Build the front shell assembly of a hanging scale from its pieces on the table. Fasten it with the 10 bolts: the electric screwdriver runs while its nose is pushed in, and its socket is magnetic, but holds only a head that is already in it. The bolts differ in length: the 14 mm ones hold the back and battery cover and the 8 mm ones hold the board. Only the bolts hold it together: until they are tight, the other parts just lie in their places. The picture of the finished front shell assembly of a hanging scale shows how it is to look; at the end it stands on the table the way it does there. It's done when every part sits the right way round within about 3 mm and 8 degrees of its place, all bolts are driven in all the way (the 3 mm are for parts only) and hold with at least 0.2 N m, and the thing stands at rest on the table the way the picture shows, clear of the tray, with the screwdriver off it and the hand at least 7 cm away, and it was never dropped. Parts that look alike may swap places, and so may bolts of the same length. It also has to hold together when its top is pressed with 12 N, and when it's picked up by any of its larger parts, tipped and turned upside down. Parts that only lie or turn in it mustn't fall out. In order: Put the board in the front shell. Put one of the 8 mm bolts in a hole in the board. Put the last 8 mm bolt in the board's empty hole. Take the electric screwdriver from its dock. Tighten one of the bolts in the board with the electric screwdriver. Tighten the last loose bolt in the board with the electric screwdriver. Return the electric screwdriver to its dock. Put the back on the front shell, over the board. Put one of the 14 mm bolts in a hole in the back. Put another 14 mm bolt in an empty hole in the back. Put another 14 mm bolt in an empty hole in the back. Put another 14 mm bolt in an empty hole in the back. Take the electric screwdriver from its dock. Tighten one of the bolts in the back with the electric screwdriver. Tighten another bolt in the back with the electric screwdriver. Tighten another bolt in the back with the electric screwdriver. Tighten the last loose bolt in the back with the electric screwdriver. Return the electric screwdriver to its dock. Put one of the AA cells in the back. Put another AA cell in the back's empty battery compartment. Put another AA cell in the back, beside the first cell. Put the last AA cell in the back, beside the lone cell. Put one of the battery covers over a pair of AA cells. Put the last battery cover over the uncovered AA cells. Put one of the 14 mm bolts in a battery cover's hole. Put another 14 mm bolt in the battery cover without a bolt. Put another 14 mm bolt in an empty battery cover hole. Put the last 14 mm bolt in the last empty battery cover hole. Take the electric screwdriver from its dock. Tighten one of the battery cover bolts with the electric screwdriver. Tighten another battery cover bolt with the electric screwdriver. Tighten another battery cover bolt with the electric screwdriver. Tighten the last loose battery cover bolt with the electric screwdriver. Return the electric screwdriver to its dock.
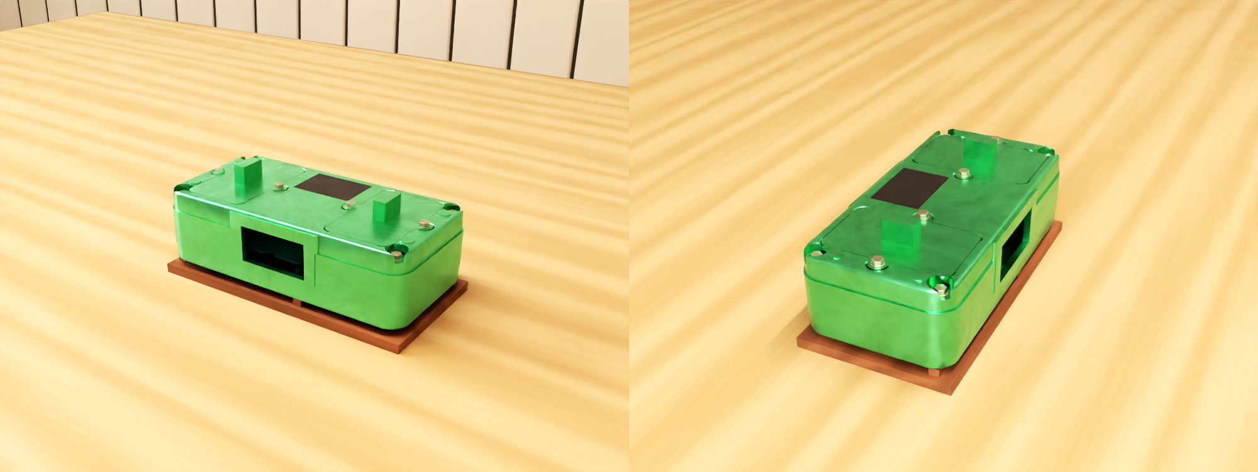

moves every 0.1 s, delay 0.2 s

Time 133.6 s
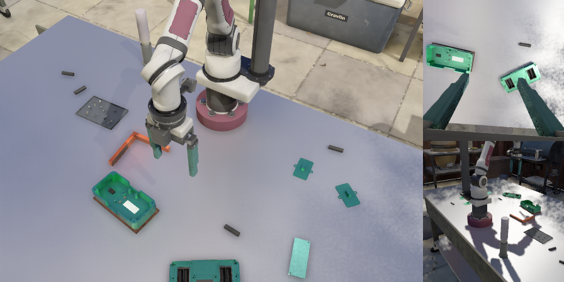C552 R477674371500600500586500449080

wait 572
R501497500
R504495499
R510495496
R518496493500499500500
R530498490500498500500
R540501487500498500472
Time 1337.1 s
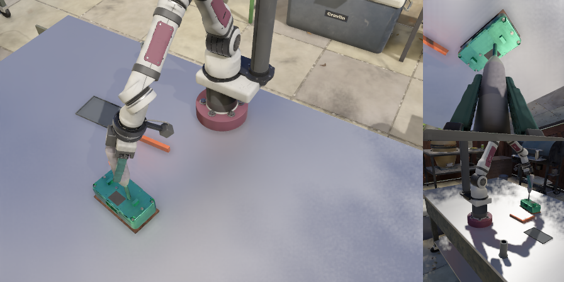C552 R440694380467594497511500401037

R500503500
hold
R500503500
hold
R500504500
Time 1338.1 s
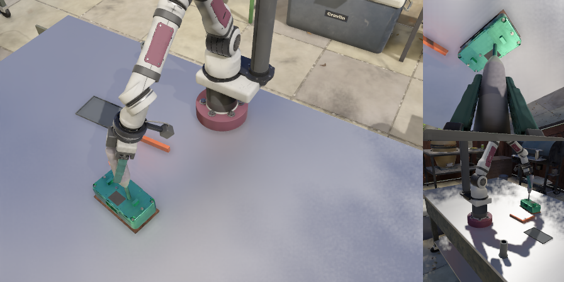C552 R440695380467594497511500401037

hold
hold
hold
hold
hold
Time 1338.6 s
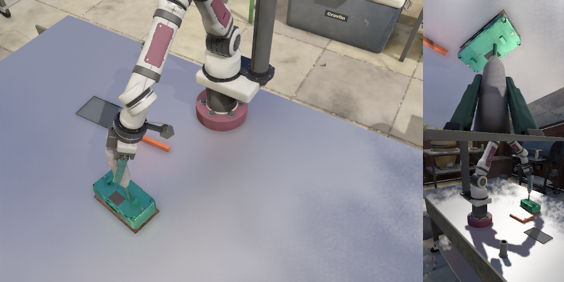C552 R440695380467594497511500401037

hold
hold
R500504500
hold
hold
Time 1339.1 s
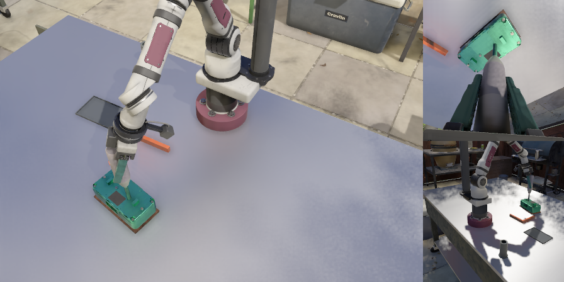C552 R440695380467594497511500401037

hold
hold
hold
hold
hold
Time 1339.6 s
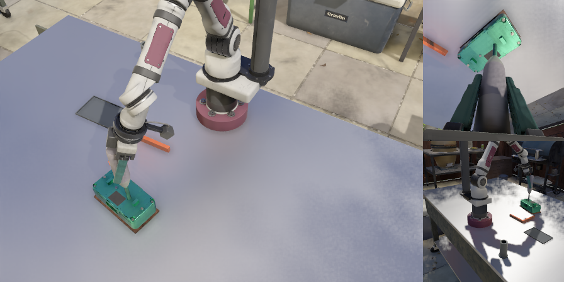C552 R440695380467594497511500401037

hold
R500504500
hold
hold
hold
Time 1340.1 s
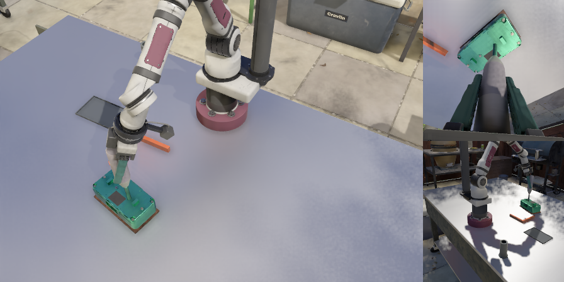C552 R440695380467594497511500401037

hold
hold
hold
hold
R500504501
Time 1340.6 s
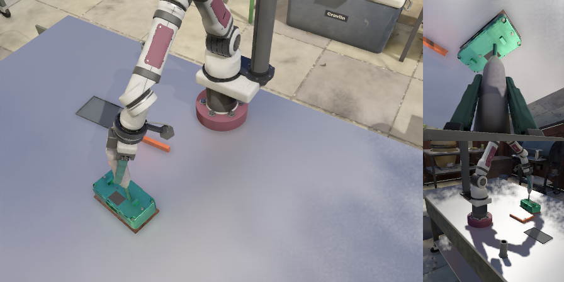C552 R440695380467594497511500401037

hold
hold
hold
hold
hold
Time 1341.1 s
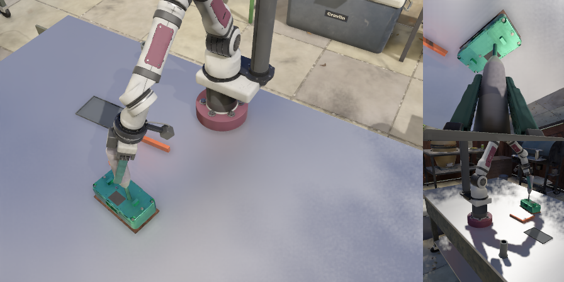C552 R440696380467594496511500401037

hold
hold
hold
R500504500
hold
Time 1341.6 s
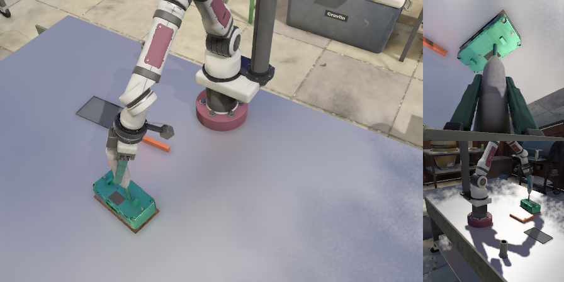C552 R440696380467594496511500401037

hold
hold
hold
hold
hold
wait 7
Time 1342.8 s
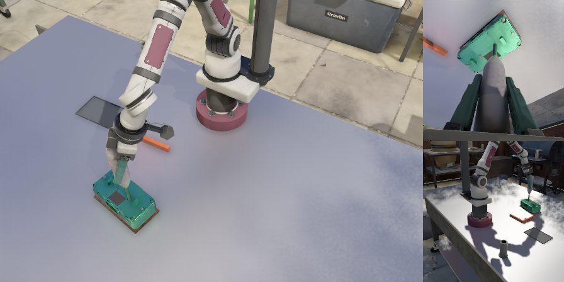C552 R440696380467594497511500401037

hold
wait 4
R500503500
R500501500
R500499500
R500499500
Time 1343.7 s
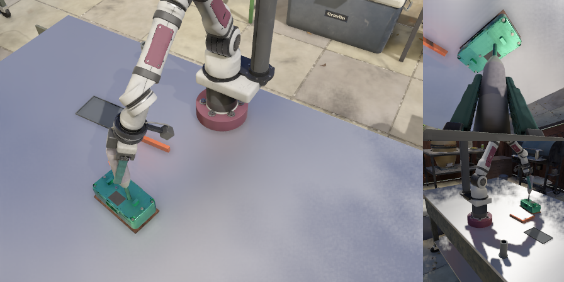C552 R440695380467594497511500401037

R500500501
R499500501
R498501502499500499500
R496501503499500498500
R495501505498500497500
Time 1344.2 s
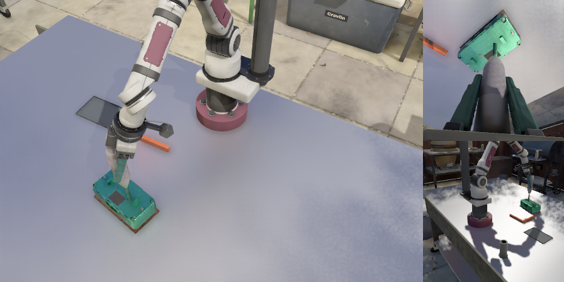C552 R440695380468595495511499401037

R494501506497500497500
R493501507497500496500
R492502507497500496500
R491502507497501496500
R491502508497501495500
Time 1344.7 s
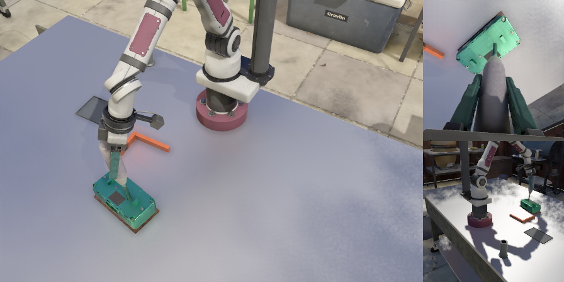C552 R437695383478597487511489401037

R491503508496500495500
R491504508496500496500
R492504507497501496500
R493504507497501496500
R494504506497500496500
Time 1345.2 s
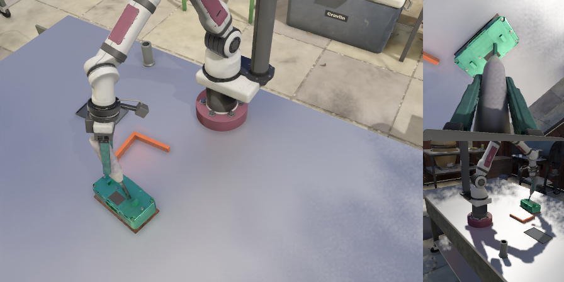C552 R433696386491597476508476403037

R495504504498500497500
R496503503499500498500
R498502502499500498500
hold
R500501501500500500500
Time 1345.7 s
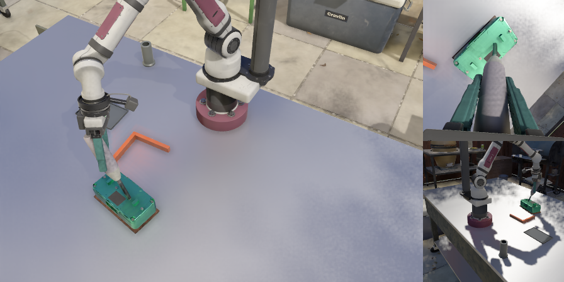C552 R431698388499595469506469405037

hold
hold
R500500500
R500499500
R500498500
R499497501
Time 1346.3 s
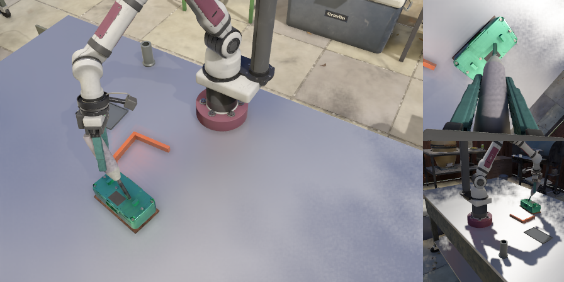C552 R431698388499595469506469405037

R498495501
R498494501
R499495501
R499497501
hold
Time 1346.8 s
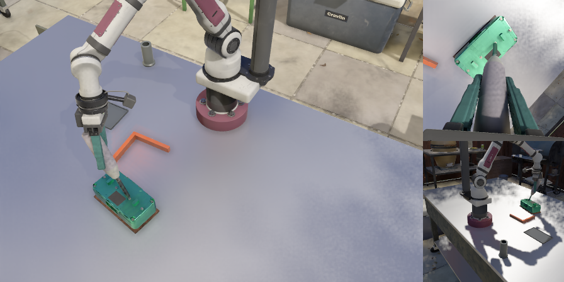C552 R430696389499595469506469405037

hold
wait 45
R500496500
R501492500
R502487499500497502500
R503482497500492504500
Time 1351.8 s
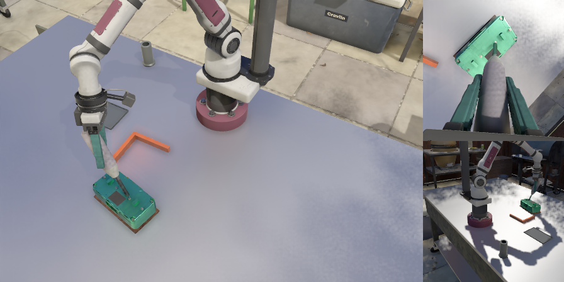C552 R430695389499595469506469405037

R507482493501485507500
R513485487501479510500
R518489483501475511500
R520493481501473512500
R520495481502474512500
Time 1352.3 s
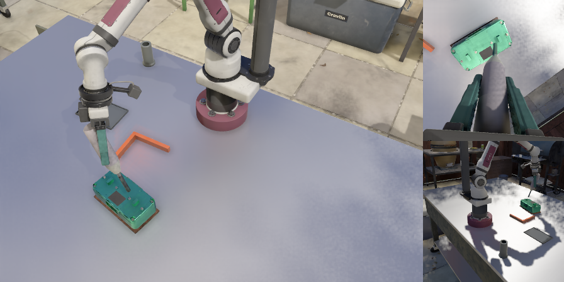C552 R435687384494595470539475412037

R521496481503474512500
R520496481503474511500
R520497481503475511500
R517501484502479509500
R512506488502485506500
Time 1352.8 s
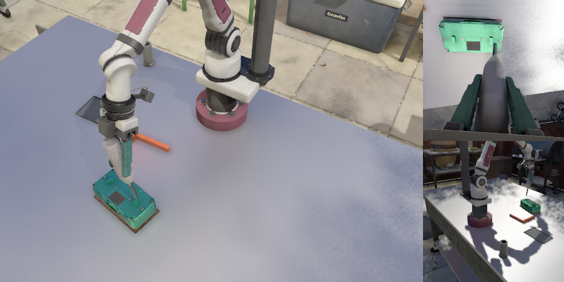C552 R446685373487595471580493441037

R507509493501491503500
R503509497500496502500
R501506500
hold
hold
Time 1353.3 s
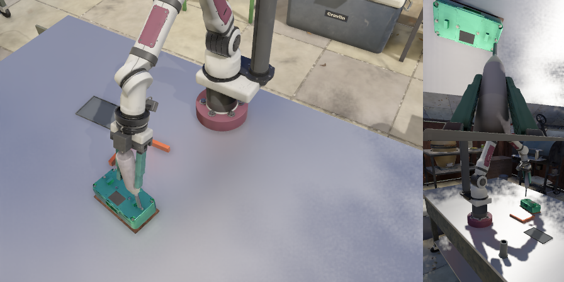C552 R450690370485594470589500454037

hold
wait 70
R500501501
R501503502
R501504502
R501504501
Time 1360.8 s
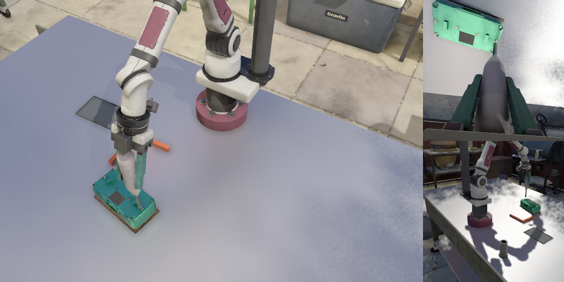C552 R450691370485594470589500454037

R501502500
R501501500
R500501501
R500501501
hold
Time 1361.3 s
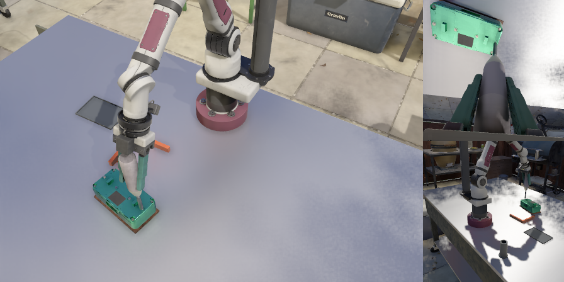C552 R451693370485594470589500454037

hold
R501499501
hold
R500499501
R500500501
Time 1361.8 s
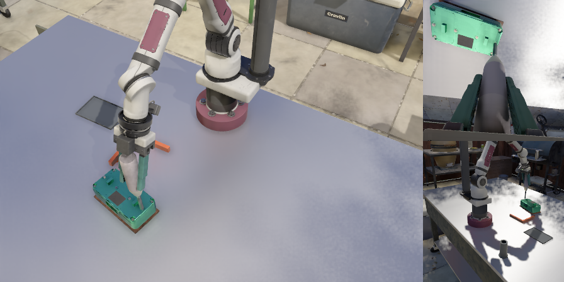C552 R451693371485594470589500454037

hold
R500501500
R500502500
R500503500
R500503500
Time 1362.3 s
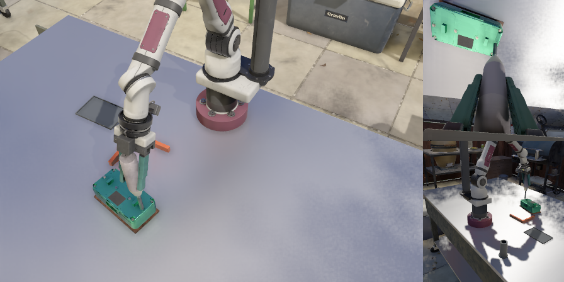C552 R451693371485594470589500454037

R500503500
R500503500
R500503500
hold
R500503500
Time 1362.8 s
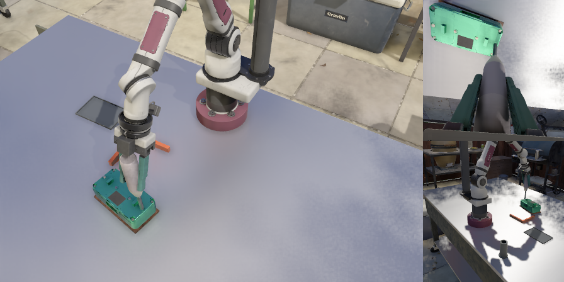C552 R451694371485594470589500454037

hold
R500503500
R500504500
hold
hold
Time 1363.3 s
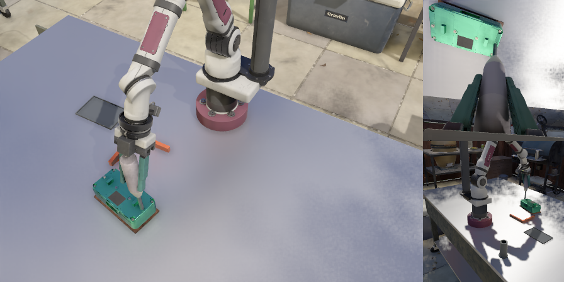C552 R451694371485594470589500454037

R500503500
R500504500
hold
hold
hold
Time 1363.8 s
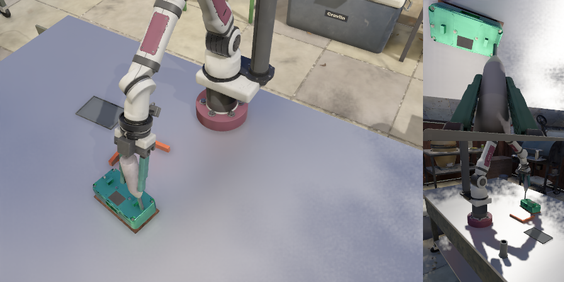C552 R451695371485594470589500454037

hold
R500504500
hold
hold
hold
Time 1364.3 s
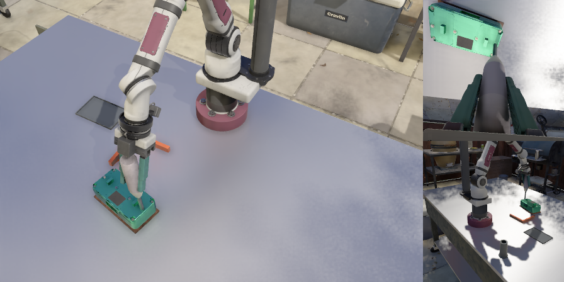C552 R451695371485594470589500454037

hold
R500504500
hold
hold
hold
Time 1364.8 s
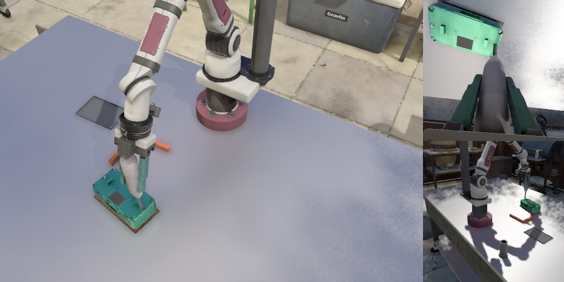C552 R451695371485594470589500454037

hold
hold
R500504500
hold
hold
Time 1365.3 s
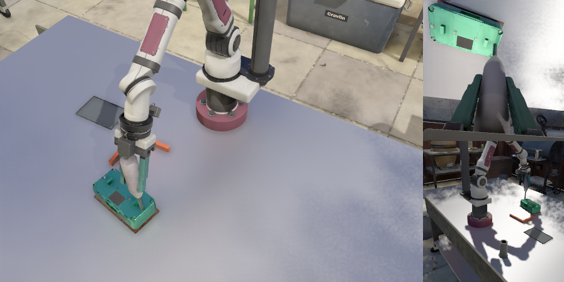C552 R451695371485594470589500454037

hold
hold
R500504500
hold
hold
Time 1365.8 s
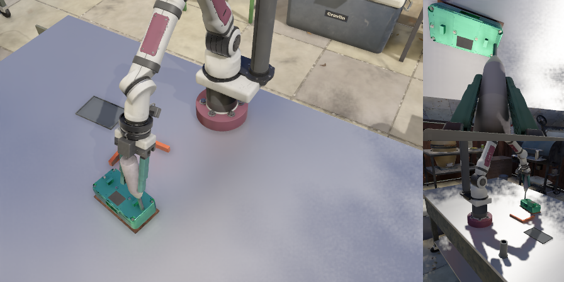C552 R451695371485594470589500454037

hold
hold
R500504500
hold
hold
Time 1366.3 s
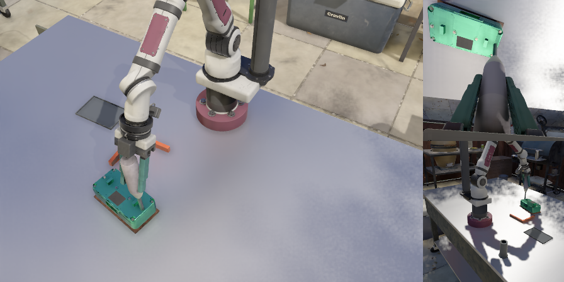C552 R451695371485594470589500454037

hold
hold
R500504500
hold
hold
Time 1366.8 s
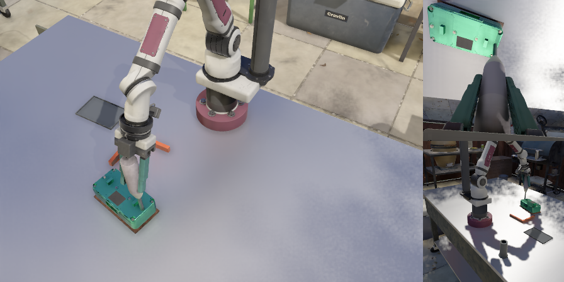C552 R451696371485594470589500454037

hold
hold
hold
hold
hold
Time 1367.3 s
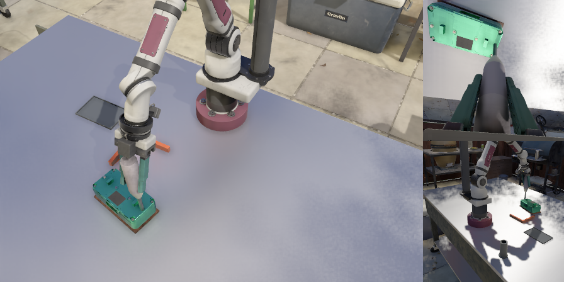C552 R451696371485594470589500454037

hold
hold
hold
hold
hold
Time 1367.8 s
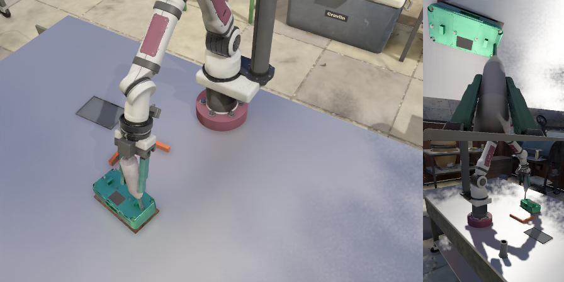C552 R451696371485594470589500454037

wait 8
R500503500
R500501500
R500500500
R500499500
R500499500
R499500501
R497501501500500499500
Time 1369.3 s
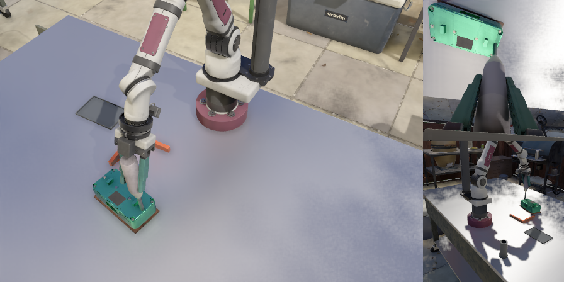C552 R451695371485594470589500454037

R495500501500500498500
R494501502500500497500
R493501503499501497500
R491502503499501496500
R490502503500500495500
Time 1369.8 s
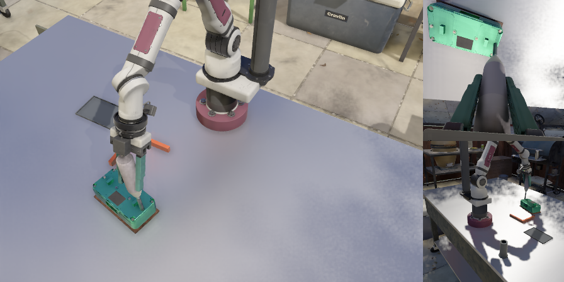C552 R449695371490594469589494454037

R489502504499500494500
R488503504498501494500
R488503504499501494500
R489504504499500494500
R490504504499500494500
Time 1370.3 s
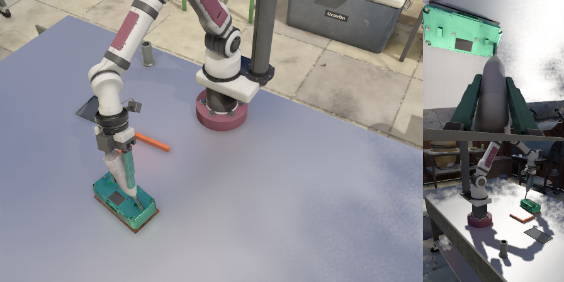C552 R444695373506593464586478455037

R491504503500500495500
R492504503500500495500
R493504503499500495500
R495503502500500497500
R497502501500500498500
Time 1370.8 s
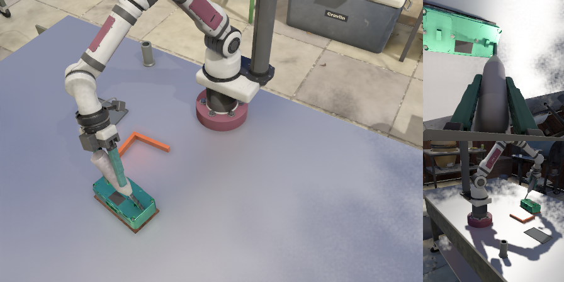C552 R440697374520590460582462456037

R498502501500500499500
hold
R500501500501500500500
R500500500
hold
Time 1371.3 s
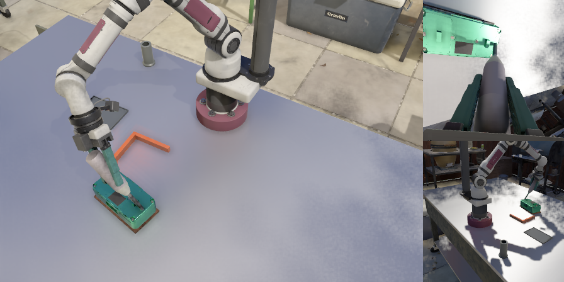C552 R438697374524588459580458457037

R500499500
R499498500
R499497501
R499496501
R498494501
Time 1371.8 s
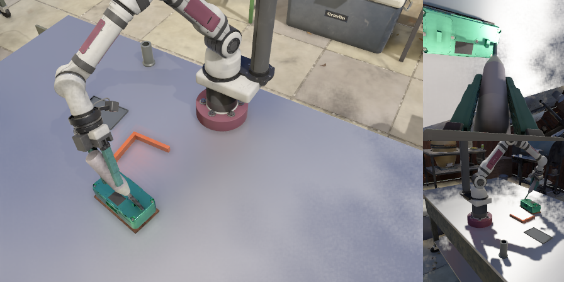C552 R438697374524588460580458456037

R498495500
R499497500
hold
hold
hold
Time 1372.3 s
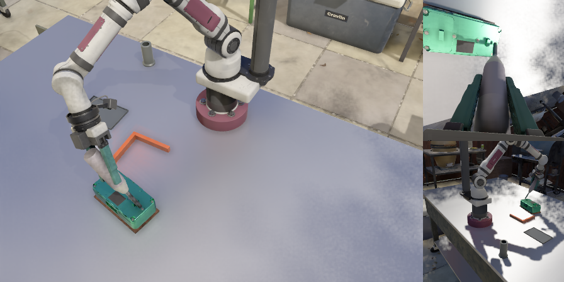C552 R438696374524588460580459456037

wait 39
R500497500
R500494500
R499489501500500501500
R497483504501500504500
R492480511502500509500
R482484523504500515500
